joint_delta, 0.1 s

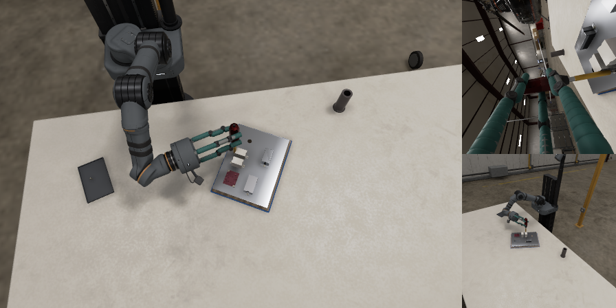R joints -47 54 59 85 25 130 46, 518 346 176, -26 97 2, 48 14 -86, 45. Torso joints 607. Base. Camera 935 288 1002, -40 4 -92, 14 99 -2

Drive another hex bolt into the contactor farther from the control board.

R500500501501501499499485 B500500500
